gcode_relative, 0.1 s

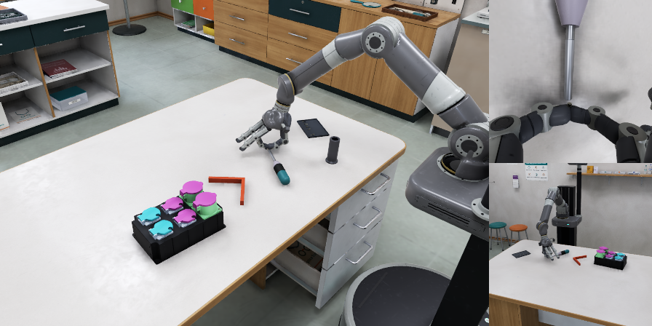R 734 99 19, 16 23 -96, 54 79 28, 0, tips 0 -11 157, 30 112 167, 0 6 160, -30 114 166. Base. Camera -129 1197 915, 55 -61 -57, -74 -67 1

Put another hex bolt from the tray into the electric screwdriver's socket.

G91 G1 X-1.5 Y0.4 Z0.8 A0.9 B-0.8 C0.7 S0.0
